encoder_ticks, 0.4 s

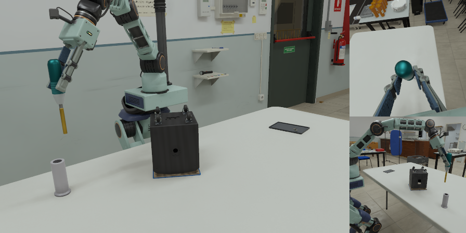R joints 55 43 21 50 143 -61 -138, 505 -598 1090, 15 -55 -82, -97 -26 -1, 35. Torso joints 279. Base. Camera 1351 -810 1216, -79 55 -28, 59 81 -5
2676,2543,2292,2613,3676,1352,481,35,279,0,0,2048

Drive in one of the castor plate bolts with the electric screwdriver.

2604,2453,2301,2724,3647,1323,589,25,279,0,0,2048
